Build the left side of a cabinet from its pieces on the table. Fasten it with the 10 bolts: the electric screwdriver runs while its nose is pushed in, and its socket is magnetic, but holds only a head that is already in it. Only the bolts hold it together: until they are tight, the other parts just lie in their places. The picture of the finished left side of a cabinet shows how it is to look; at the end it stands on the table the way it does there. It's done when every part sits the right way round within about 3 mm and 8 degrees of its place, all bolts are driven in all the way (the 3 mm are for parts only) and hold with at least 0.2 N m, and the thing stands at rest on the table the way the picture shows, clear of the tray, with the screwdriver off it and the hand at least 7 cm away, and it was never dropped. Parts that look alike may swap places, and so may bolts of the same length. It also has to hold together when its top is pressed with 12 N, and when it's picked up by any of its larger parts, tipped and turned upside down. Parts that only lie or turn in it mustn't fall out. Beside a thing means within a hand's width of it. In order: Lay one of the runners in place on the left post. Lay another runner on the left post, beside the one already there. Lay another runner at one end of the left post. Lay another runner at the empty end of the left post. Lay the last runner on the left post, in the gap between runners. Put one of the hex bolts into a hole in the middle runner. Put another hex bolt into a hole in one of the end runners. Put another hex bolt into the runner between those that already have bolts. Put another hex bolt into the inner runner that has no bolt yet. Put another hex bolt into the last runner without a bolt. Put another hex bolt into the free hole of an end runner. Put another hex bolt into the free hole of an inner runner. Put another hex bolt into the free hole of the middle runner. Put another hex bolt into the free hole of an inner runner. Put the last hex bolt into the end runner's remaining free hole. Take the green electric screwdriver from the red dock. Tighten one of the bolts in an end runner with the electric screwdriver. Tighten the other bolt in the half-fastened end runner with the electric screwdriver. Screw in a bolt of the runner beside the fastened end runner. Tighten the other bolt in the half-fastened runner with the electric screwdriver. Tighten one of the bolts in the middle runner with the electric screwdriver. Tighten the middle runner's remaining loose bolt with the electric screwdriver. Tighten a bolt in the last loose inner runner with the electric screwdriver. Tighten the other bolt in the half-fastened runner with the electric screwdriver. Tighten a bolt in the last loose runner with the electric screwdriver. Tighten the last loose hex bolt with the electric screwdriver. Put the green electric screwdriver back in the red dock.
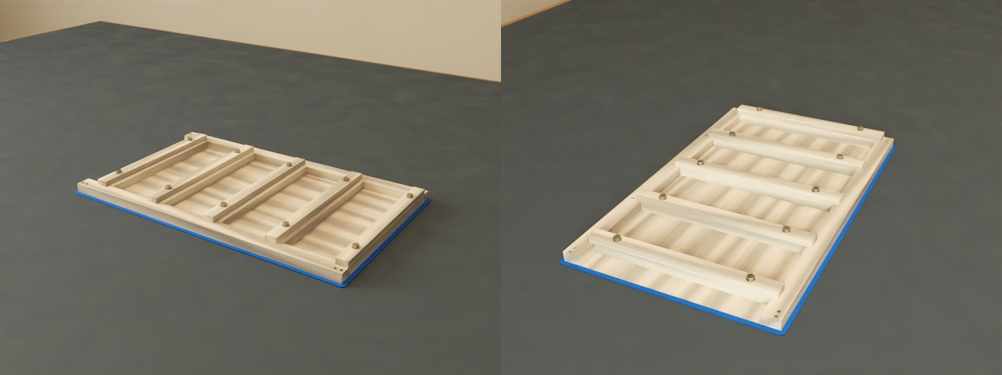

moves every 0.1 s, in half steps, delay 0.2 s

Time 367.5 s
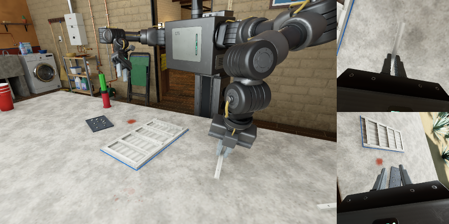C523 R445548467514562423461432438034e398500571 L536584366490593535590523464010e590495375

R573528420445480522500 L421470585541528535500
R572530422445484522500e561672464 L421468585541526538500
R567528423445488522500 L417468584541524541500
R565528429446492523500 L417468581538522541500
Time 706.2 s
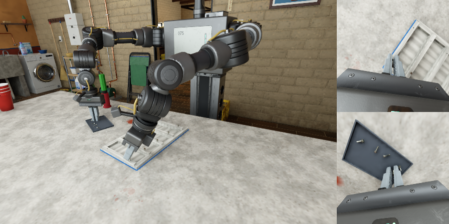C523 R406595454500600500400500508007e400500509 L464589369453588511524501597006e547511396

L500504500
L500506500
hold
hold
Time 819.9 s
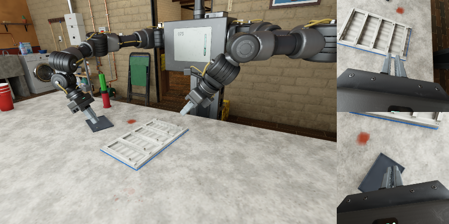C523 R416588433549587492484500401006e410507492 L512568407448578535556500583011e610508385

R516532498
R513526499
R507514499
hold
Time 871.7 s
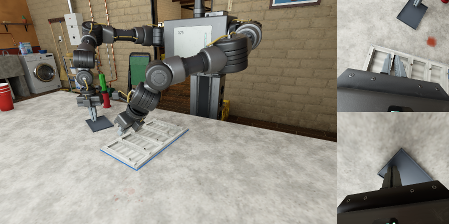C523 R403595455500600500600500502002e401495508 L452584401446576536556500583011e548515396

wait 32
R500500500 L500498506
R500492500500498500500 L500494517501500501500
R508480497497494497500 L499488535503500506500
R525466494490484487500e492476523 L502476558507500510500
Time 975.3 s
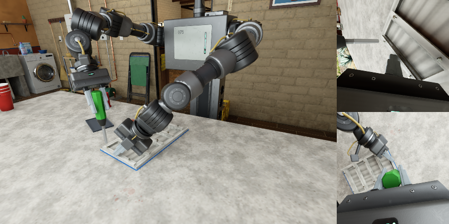C523 R445554383527590465421500438030e437484471 L452591377431570519568571481000e551513394

hold
hold
hold
hold
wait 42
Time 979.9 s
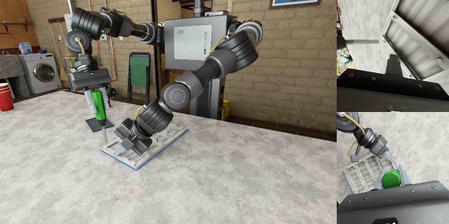C523 R445554383527590465421500438030e437485471 L452591377431570519568571481000e551513394

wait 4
R499502499
R500512500
R500520500
R500522500
R499520499
R499520499
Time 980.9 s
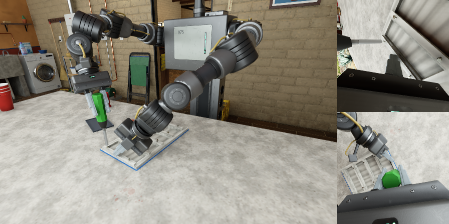C523 R445557383527590465421500438030e437486471 L452591377431570519568571481000e551513394

R501520499
hold
hold
R499512499
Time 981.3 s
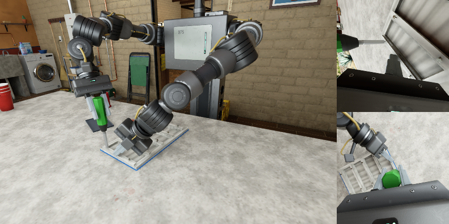C523 R445560383527590465421499438030e436488470 L452591377431570518568571481000e551513394

hold
R501512499
hold
hold
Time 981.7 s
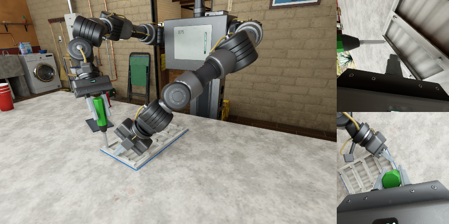C523 R445560383527590465421500438030e437488470 L452591377431570518568571481000e551513394

R500512500
hold
hold
hold
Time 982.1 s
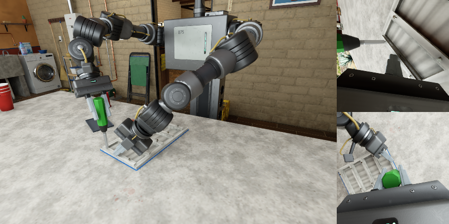C523 R446560383527590465421499438030e437488470 L452591377431570518568571481000e551513394

hold
hold
R500512500
hold
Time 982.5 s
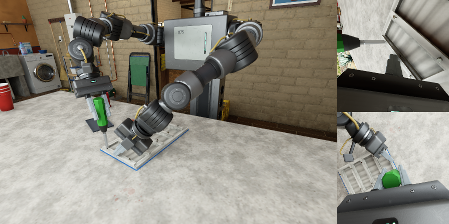C523 R445560383527590465421499438030e436488470 L452591377431570518568571481000e551513394

hold
R500512500
hold
R500514500
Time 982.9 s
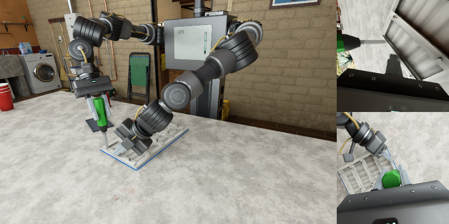C523 R445560383527590465421499438030e436488470 L452591377431570518568571481000e551513394

hold
hold
hold
hold
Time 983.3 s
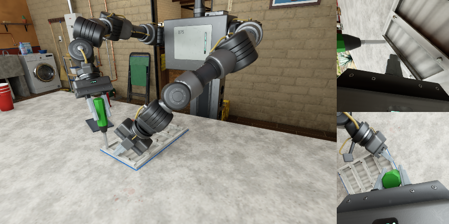C523 R445560383527590465421499438030e436489470 L452591377431570518568571481000e551513394

hold
R501512499
hold
hold
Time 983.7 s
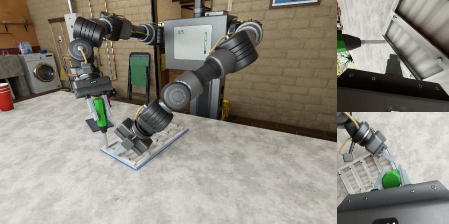C523 R445560383527590465421499438030e436489470 L452591377431570518568571481000e551513394

R501512499
hold
R501514499
hold
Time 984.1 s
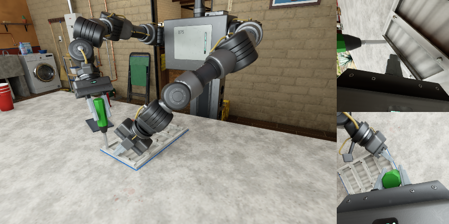C523 R446560383527590465421499438030e436489470 L452591377431570518568571481000e551513394

R500514500
hold
hold
hold
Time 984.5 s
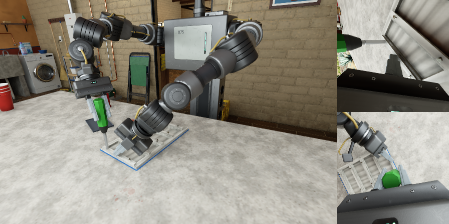C523 R446561383527590465421499438030e437489470 L452591377431570518568571481000e551513394

hold
hold
hold
hold
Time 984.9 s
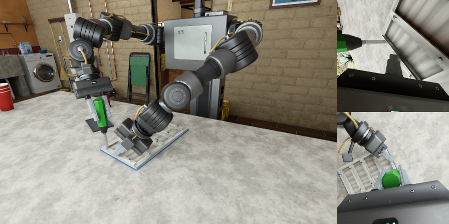C523 R445561383527590465421499438030e436489470 L452591377431570518568571481000e551513394

hold
R500514500
hold
hold
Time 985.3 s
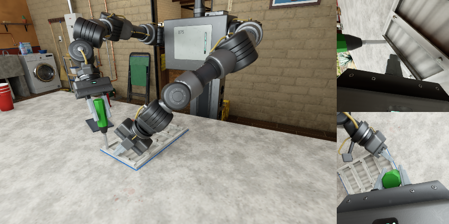C523 R445561383527590465421499438030e436489470 L452591377431570518568571481000e551513394

R499512499501504499500
hold
hold
hold
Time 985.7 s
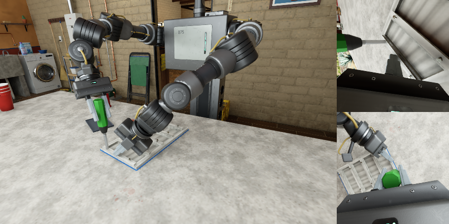C523 R445561383527590465421499438030e436489470 L452591377431570518568571481000e551513394

hold
hold
hold
hold
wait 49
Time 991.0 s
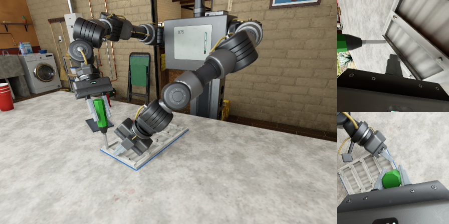C523 R445561383527590465421499439030e436489470 L452591377431570518568571481000e551513394

hold
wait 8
R501510499
R501506499501502499500
R501496499501506499500
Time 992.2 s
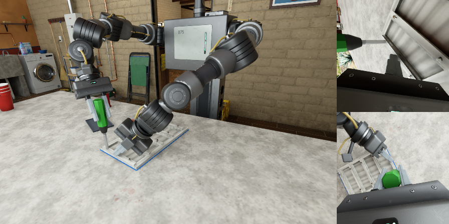C523 R445561383527590465421499439030e436489470 L452591377431570518568571481000e551513394

R500486500501510499500
R500480497501512499500 L500506500
R501470496501514499500 L500498500
R510468482501514499500e521480490 L504488507
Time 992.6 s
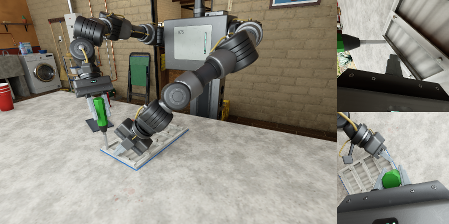C523 R445560383525590464418499442030e435488471 L452591377431570519568571481000e551513394

R524478462500514500500 L514478520
R542488443500514500500 L527476538
R560496433499514501500 L543484556e554466474
R575498439499514501500 L546496559
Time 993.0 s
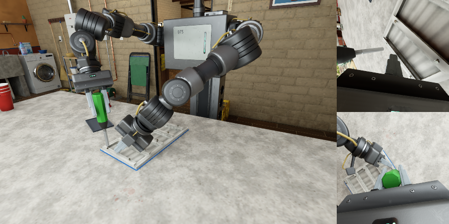C523 R448555378522590462413501450030e440485469 L454588379432571518568570481000e553510393

R583496450499512501500e603524467 L538510552
R572494467499510501500e566506481 L523518534
R552498481500508500500 L510524518
R527498490 L501522507
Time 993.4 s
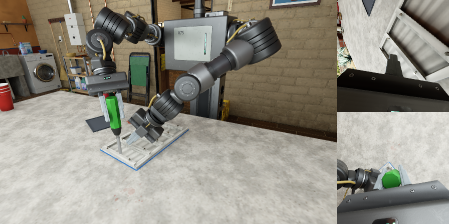C523 R463554366518590460409500458030e462491459 L462588390432571518568571481000e563506389

R511502497500502500500 L499516501
hold
hold
hold
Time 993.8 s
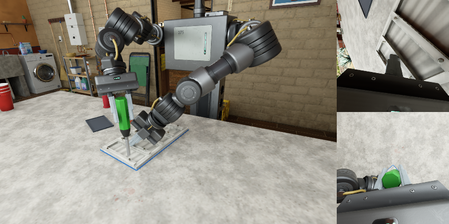C523 R468554364517590459408500461030e469492458 L462591391432571518568571481000e564508389

hold
R500498500
hold
hold
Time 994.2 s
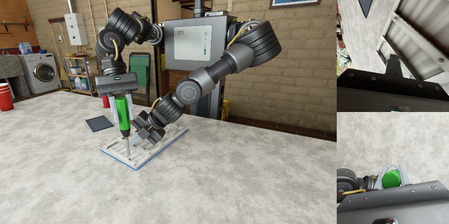C523 R468554364517590459408500461030e469492458 L462591391432571518568571481000e564508389

hold
hold
hold
hold
hold
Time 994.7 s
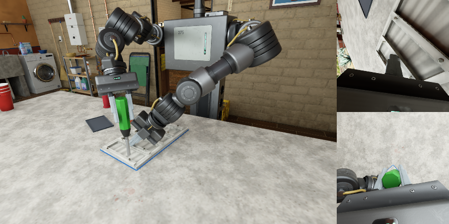C523 R468554364517590459408500461030e469492458 L462591391432570518568571481000e564508389

hold
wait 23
R500504500
R500514500
R499520499
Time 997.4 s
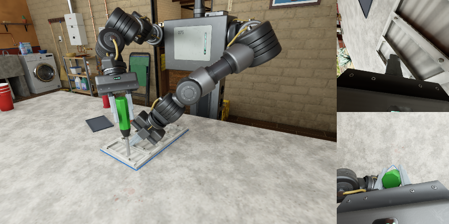C523 R468554364517590459408500461030e469492458 L462591391432570519568571481000e564508389

R497520500
R499518501
R499518501
R500518500
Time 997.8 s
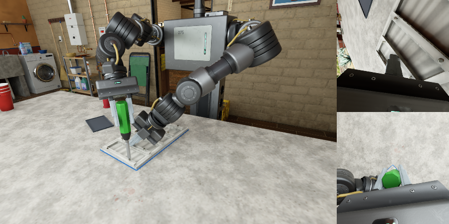C523 R468558364517590459408500461030e469494458 L462591391432570519568571481000e564508389

hold
R500512500
hold
hold
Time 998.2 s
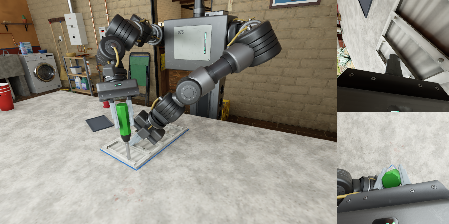C523 R468559364517590459408499461031e468495458 L462591391431571518568571481000e564508389

hold
R500510500500500500500
hold
R499510499
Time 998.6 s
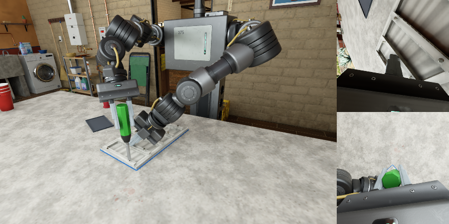C523 R468559365517590459408500461031e468495458 L462591391431571518568571481000e564508389

hold
hold
hold
hold
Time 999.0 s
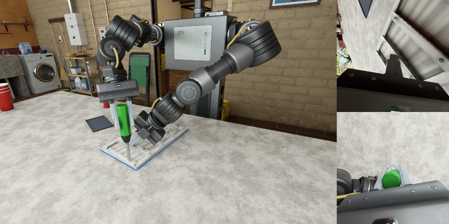C523 R468560365517589459408500461031e468495458 L462591391431571518568571481000e564508389

R501512499
hold
hold
hold
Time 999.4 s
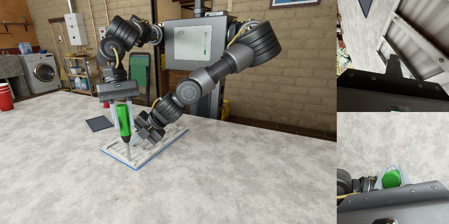C523 R468560365517590459408500461031e468495458 L462591391431571518568571481000e564508389

hold
R500512500
hold
hold
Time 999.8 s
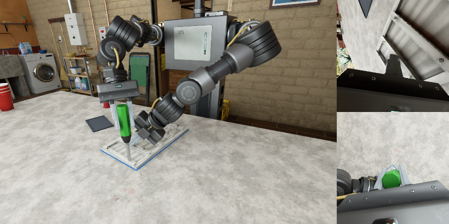C523 R468560365517590459408499461031e468495458 L462591391431571518568571481000e564508389

hold
hold
R499512499
hold
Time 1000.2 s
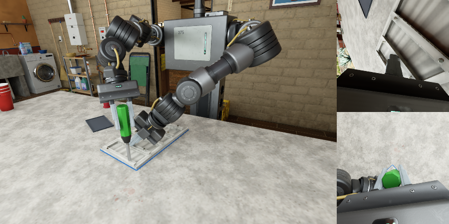C523 R468560365517589459408499461031e467495458 L462591391431571518568571481000e564508389

hold
hold
hold
R500512500
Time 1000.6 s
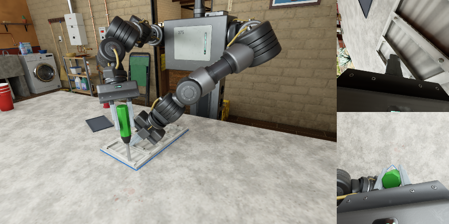C523 R468560365517589459408500461031e468495458 L462591391431571518568571481000e564508389

R501512499
hold
hold
hold
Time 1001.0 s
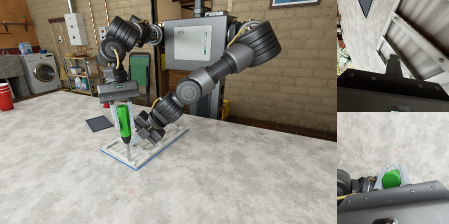C523 R468560365517589459408500461031e468495458 L462591391431571518568571481000e564508389

hold
hold
hold
R500512500
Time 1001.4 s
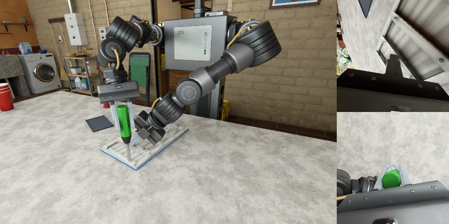C523 R468560365517590459408499461031e468495458 L462591391431571518568571481000e564508389

hold
R499512499
hold
hold
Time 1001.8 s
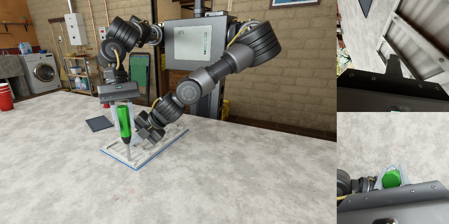C523 R468561365517589459408499461031e467495458 L462591391431571518568571481000e564508389

hold
hold
hold
hold
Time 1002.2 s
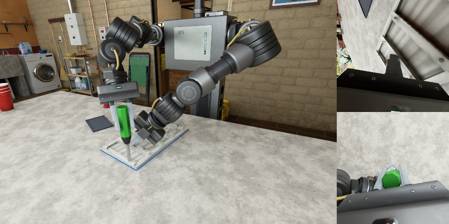C523 R468561365517590459408500461031e468496458 L462591391431571518568571481000e564508389

hold
hold
hold
hold
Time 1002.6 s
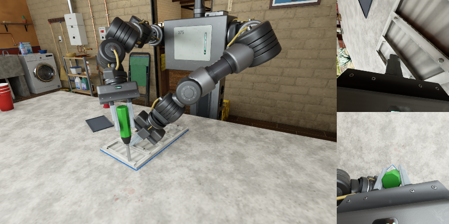C523 R468561365517589459408500461031e468496458 L462591391431571518568571481000e564508389

hold
hold
hold
hold
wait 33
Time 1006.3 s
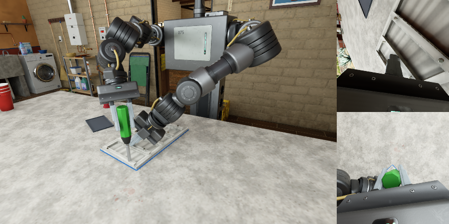C523 R468561365517590459408500461031e468496458 L462591391431571518568571481000e564508389

hold
hold
hold
hold
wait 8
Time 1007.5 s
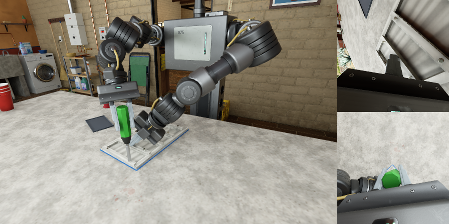C523 R468561365517590459408500461031e468496458 L462591391431571518568571481000e564508389

hold
hold
hold
hold
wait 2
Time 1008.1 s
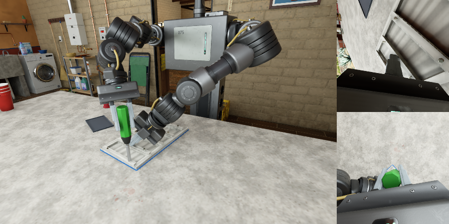C523 R468561365517590459408500461031e468496458 L462591391431571518568571481000e564508389

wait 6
R499508499
R499504499
R499496499e493492501
R500484500
R499474504500498500500
R494458511500494500500
R487456530503486500500
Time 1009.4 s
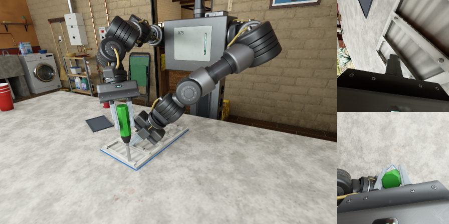C523 R468560365517590459408500461031e467494458 L462591391431570518568571481000e564508388

R482456552503476500500
R475462577503466500500
R468476598501458499500
R465498606501454499500
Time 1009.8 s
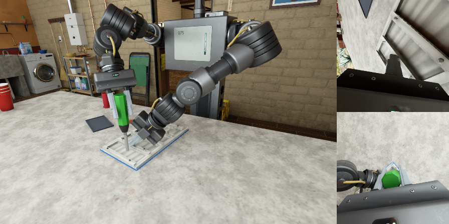C523 R466552370520590461412500453031e458485461 L462591391431570519568571481000e564508389

R467518602500454497500e394482564
R472528585500462497500
R481530560500472497500
R489524537501482499500
